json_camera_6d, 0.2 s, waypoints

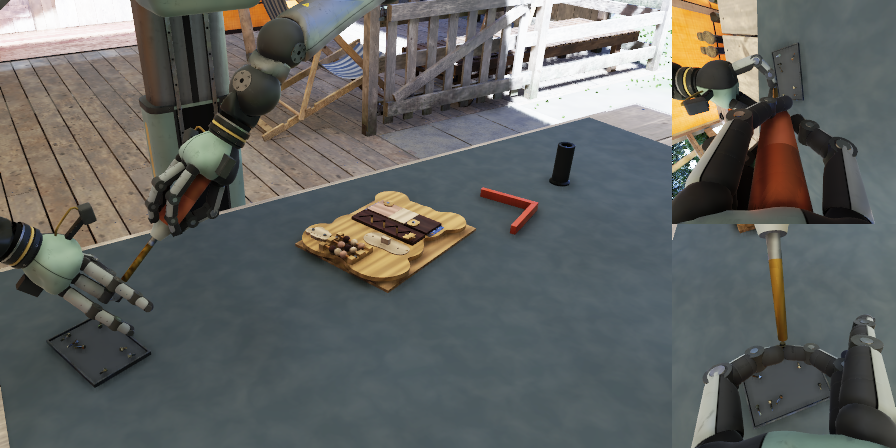R -329 99 921, 60 43 67, 52 42 -74, 0, tips 0 -8 128, 23 85 143, 0 6 130, -23 78 145. L -248 -6 920, -54 84 8, 65 36 67, 27, tips 0 15 144, 23 0 146, 0 -30 147, -23 -1 146. Base. Camera 644, 0 -87 -50
{"right": {"position": [-0.329, 0.099, 0.921], "rotation": [0.602, -0.798, -0.027, 0.523, 0.420, -0.742], "gripper": 0.000, "thumb": [0.000, -0.008, 0.128], "index": [0.023, 0.085, 0.143], "middle": [0.000, 0.006, 0.130], "ring": [-0.023, 0.078, 0.145]}, "left": {"position": [-0.248, -0.006, 0.920], "rotation": [-0.534, -0.416, 0.736, 0.648, 0.359, 0.672], "gripper": 0.027, "thumb": [0.000, 0.015, 0.144], "index": [0.023, 0.000, 0.146], "middle": [0.000, -0.030, 0.147], "ring": [-0.023, -0.001, 0.146]}, "base": [0.000, 0.000, 0.000]}

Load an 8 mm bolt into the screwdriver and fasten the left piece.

{"right": {"position": [-0.330, 0.098, 0.921], "rotation": [0.602, -0.798, -0.027, 0.523, 0.420, -0.742], "gripper": 0.000, "thumb": [0.000, -0.004, 0.125], "index": [0.023, 0.089, 0.139], "middle": [0.000, 0.001, 0.127], "ring": [-0.023, 0.078, 0.145]}, "left": {"position": [-0.249, -0.004, 0.920], "rotation": [-0.534, -0.416, 0.736, 0.648, 0.358, 0.672], "gripper": 0.012, "thumb": [0.000, -0.002, 0.136], "index": [0.023, -0.001, 0.146], "middle": [0.000, -0.002, 0.137], "ring": [-0.023, 0.000, 0.146]}, "base": [0.000, 0.000, 0.000]}
